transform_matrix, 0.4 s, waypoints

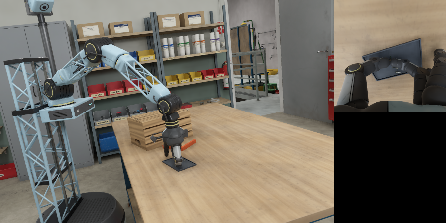R 759 -455 768, -1 3 -100, -22 98 4, 0, tips 0 -13 158, 30 115 164, 0 10 160, -30 115 165. Base. Camera 860 -1593 1250, -10 97 -20, 99 7 -13
matrix: -0.976 -0.218 -0.013 0.759 -0.218 0.975 0.034 -0.455 0.005 0.036 -0.999 0.768; gripper: 0.000; thumb: 0.000 -0.013 0.158; index: 0.030 0.115 0.164; middle: 0.000 0.010 0.160; ring: -0.030 0.115 0.165
base: 0.000 0.000 0.000

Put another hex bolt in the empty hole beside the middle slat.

matrix: -0.993 -0.112 -0.024 0.758 -0.111 0.992 -0.055 -0.435 0.030 -0.052 -0.998 0.828; thumb: 0.000 -0.012 0.158; middle: 0.000 0.009 0.160; ring: -0.030 0.114 0.165
